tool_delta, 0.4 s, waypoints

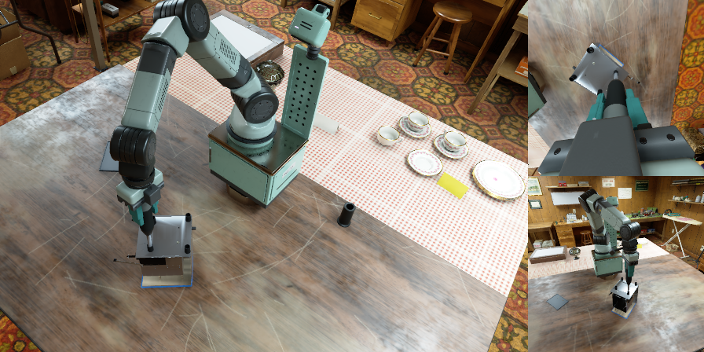R -197 854 614, 0 100 -1, -58 -1 -82, 35. Camera 1198, 8 75 66, 99 -10 0

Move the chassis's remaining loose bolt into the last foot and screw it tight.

R500500504500500500465
